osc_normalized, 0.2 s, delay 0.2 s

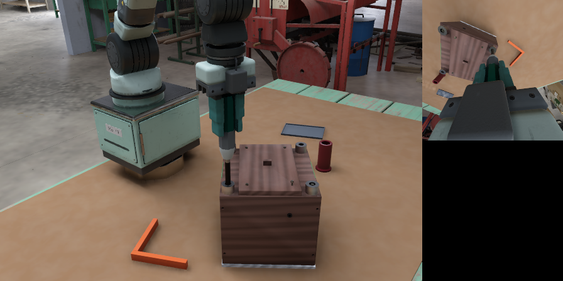R 466 -187 333, 0 -1 -100, -35 -94 0, 29. Camera 890 -694 634, -61 66 -45, 75 66 -4

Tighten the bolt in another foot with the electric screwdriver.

[0.005, 0.001, 0.024, 0.000, 0.000, 0.000, 1.00]
